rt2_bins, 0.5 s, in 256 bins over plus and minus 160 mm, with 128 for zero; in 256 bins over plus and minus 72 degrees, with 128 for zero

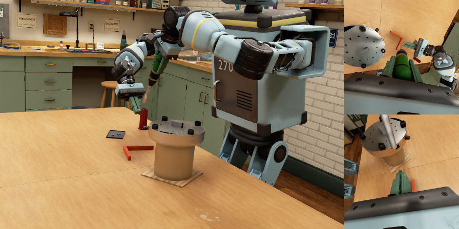R 428 -160 196, -1 75 -66, 100 0 -2, 3. L 429 -22 392, 0 -50 -87, 1 -87 50, 35. Base. Camera 1149 1227 572, -52 -82 -24, -85 52 8

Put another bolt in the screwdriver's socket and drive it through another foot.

0 128 146 143 130 127 129 255 128 128 128 128 128 128 198 128 128 128
